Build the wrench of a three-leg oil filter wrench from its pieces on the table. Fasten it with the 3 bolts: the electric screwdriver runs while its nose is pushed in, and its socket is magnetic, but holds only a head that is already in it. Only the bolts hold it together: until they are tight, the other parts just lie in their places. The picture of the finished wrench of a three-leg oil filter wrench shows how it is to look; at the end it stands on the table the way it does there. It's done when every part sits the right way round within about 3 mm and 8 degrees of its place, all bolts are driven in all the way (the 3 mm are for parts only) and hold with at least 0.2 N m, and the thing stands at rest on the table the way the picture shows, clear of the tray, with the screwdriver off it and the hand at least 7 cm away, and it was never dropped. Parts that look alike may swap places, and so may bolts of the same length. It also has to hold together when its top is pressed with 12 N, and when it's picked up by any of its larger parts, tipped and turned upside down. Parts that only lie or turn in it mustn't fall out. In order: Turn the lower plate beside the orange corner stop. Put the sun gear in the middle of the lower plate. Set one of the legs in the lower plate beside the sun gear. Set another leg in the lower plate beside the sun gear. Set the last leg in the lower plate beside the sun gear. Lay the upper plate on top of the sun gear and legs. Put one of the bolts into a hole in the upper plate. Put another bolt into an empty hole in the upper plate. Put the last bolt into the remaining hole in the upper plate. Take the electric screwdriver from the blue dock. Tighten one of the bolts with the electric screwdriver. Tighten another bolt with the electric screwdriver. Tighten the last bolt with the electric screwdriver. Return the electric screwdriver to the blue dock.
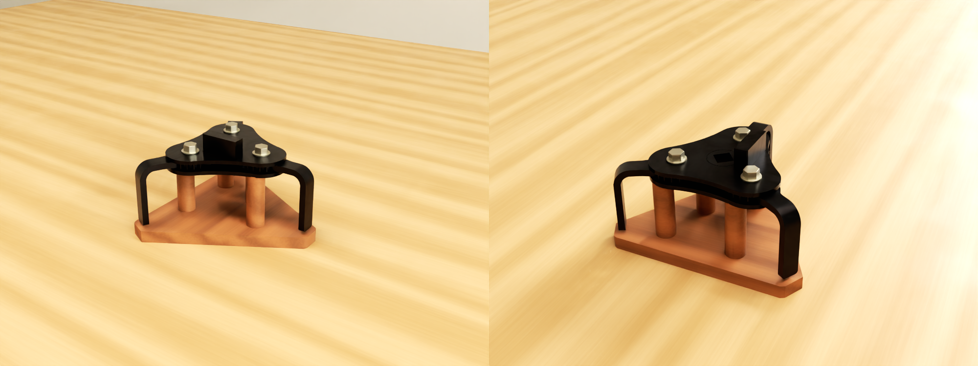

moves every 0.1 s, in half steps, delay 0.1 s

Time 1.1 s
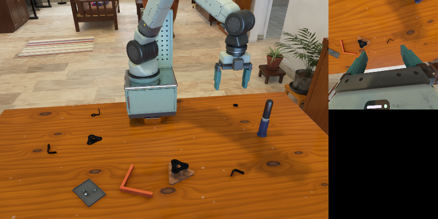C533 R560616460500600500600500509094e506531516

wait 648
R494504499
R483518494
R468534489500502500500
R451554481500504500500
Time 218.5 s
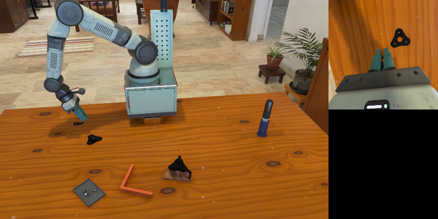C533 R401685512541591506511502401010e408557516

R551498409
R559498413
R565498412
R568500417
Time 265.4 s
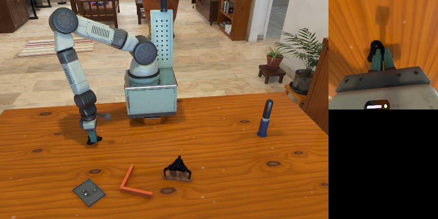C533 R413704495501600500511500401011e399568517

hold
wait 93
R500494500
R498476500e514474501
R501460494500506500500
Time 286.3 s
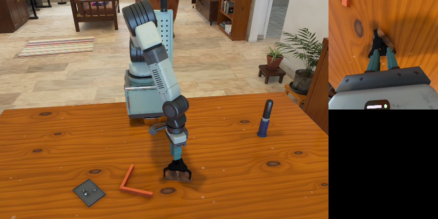C533 R509683443501600499466501594022e479556475

R500500500502500500500
R500500500
hold
hold
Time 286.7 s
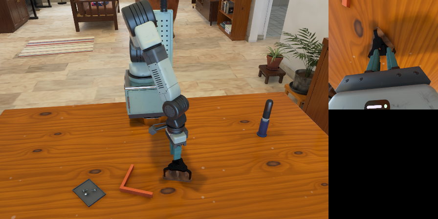C533 R509683443500600500466500594022e479556475

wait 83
R500500500500500500508
R491498496500490500500
R476496490500474500500
R453494483500452500500
R433492479500428500500
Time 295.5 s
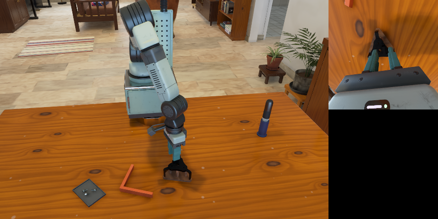C533 R507683442500600500458500591030e476556475

R417492477500412500500
R409494475500406500500
R409496475500404500500
R411496476498402502500
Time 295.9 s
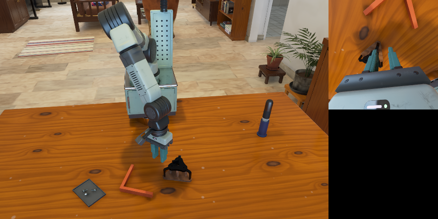C533 R491682437501600500415500552030e457559475

R413500478498402502500
R409508477500402500500
R409512475500404500500
R410514474500402500500
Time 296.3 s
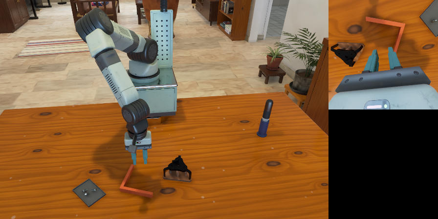C533 R472682432500600500401500484030e438565478

R412516472500402500500
R410520474500402502500
R407524475500402502500
R408526473500402500500
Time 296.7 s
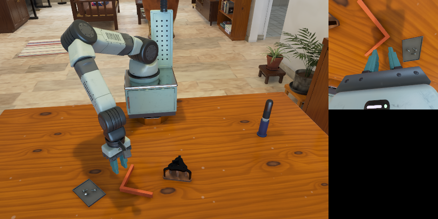C533 R453685427500600500435500424030e422576482

R417534477500410500500
R430542482500424500500
R456546488500448500500
R479546491500474502500
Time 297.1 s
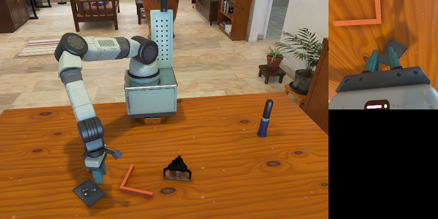C533 R436692422500600501493501400030e412588485

R497534495
R500516498
hold
hold
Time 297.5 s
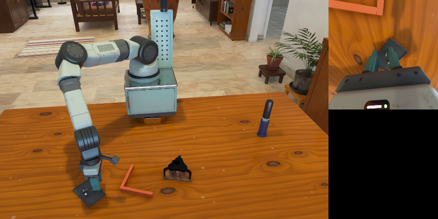C533 R433699421500600501505501400030e411594484

hold
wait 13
R500502498500504500489
R497512495500516500500
R494522490500524498500
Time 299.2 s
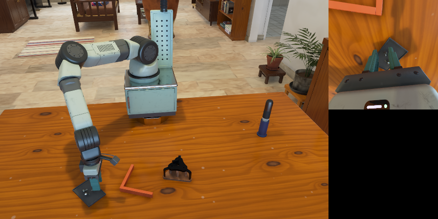C533 R433699421500600500502500400029e411594484

R495524493500518498500
R498520498
R500514500
R500508500
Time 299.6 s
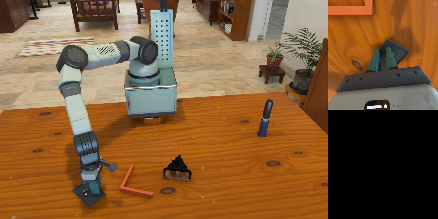C533 R432704420501600501492501400019e412598483

R500504500
R500502500498500502481
hold
R500504500500500500500
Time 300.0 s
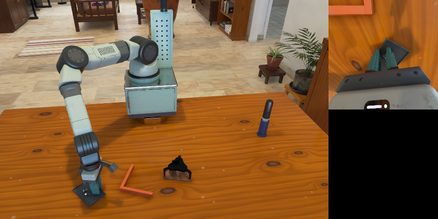C533 R432704420500600500492500400013e412598482

R500504500
hold
hold
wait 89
R502496500
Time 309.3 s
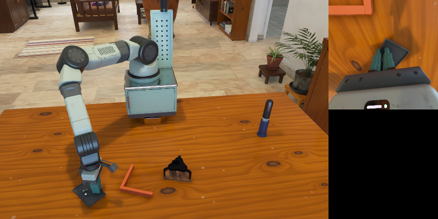C533 R432704419500600500492500400011e412598482

R502478500
R510458500498506502500
R530444505492518506500
R553444512487532511500e529420498
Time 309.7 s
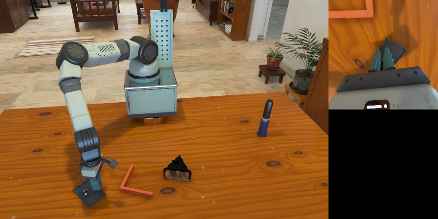C533 R433700419500600499490499400011e412594483

R572450518480546516500
R581460522474554517500e604386474
R579466524472552514500e634386469
R570468524471550510500
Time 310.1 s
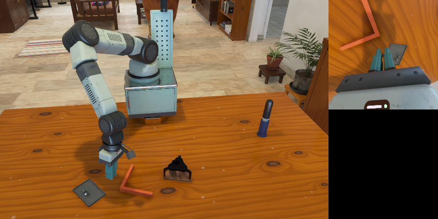C533 R449689423485598485459480411011e425574480

R572474524470550508500
R576478527468552507500
R578480526466552507500
R585476523460552505500
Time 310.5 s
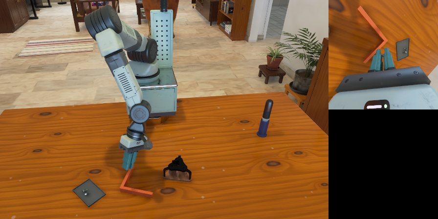C533 R464683429472592471433460438011e448561477

R593476523454554502500e581510475
R597480524449556501500
R593486525445554498500
R595492523442552495500
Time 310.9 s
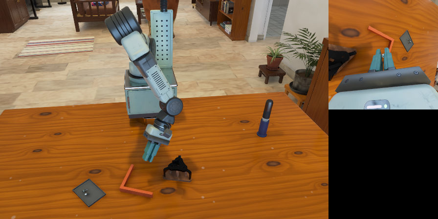C533 R481679433459581458419446477011e466562472

R597496526440550493500
R594498529441546491500e615566483
R595498534437540490500
R601500533431538487500
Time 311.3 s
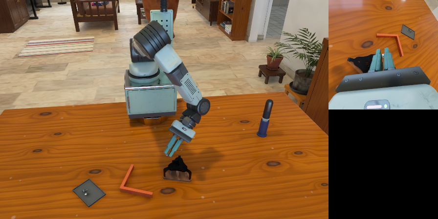C533 R504678440443560443418455535011e490572467

R600504531432534485500
R594506527434528485500
R577508521441522487500e615556544
R540516505463512490500e583532543
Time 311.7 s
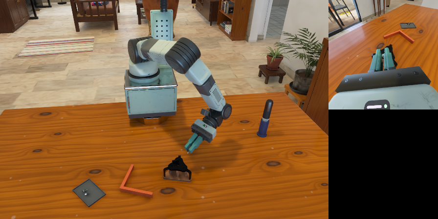C533 R524678446434536434427488567011e516588470

R512520492481506494500e547516527
R498514491
hold
R500500500
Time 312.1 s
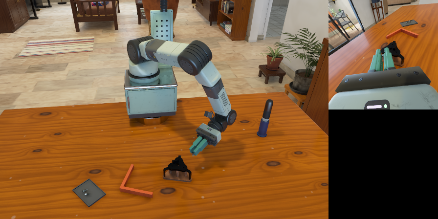C533 R527681445432529433430500571011e528593476

R500500500500500500500
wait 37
R493502494500500498500
R481504483503500495500
R470506471508500492500
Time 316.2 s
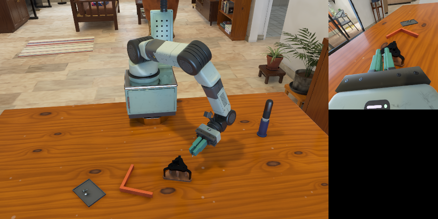C533 R526682445432530433430501571011e527593476

R463510463510500490500
R463512463510500490500
R468514468508500494500
R480514481505500497500
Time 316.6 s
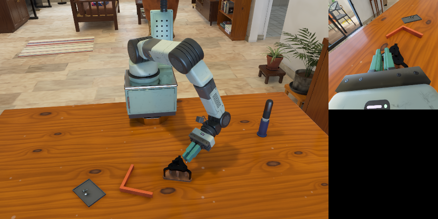C533 R518684437435539435430500571011e519589472

R490514490
R497510495
R498506498
hold
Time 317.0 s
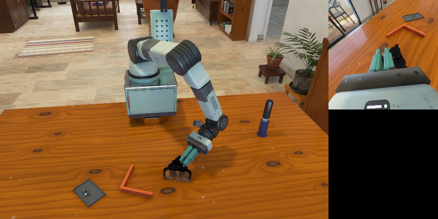C533 R516686435435541436430500571011e517590470

hold
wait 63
R500504500
R498508500
hold
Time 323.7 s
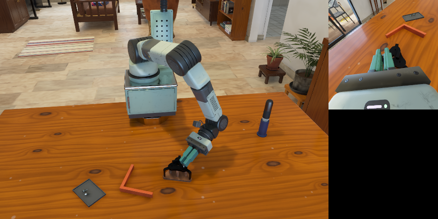C533 R516687435435541436430500571011e517590470

R498506500500500498500
R498506498
R497504497
hold
R497502497500500500500
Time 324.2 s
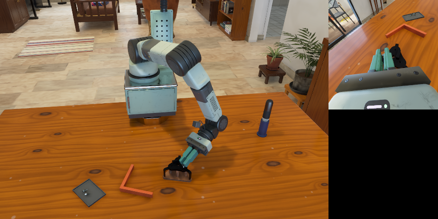C533 R516687435435541436430501571011e517591470

R498502498497500503500
R500502500492500508500
R502500502487500513500
R503500503486498515500
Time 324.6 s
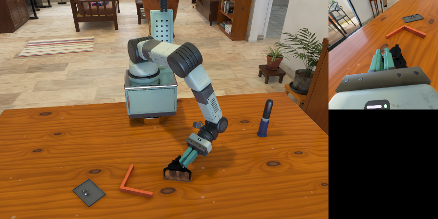C533 R516687435434536434430500571011e518592470

R503502503487500513500
R503506503490500508500
R502508502495500505500
R502508500
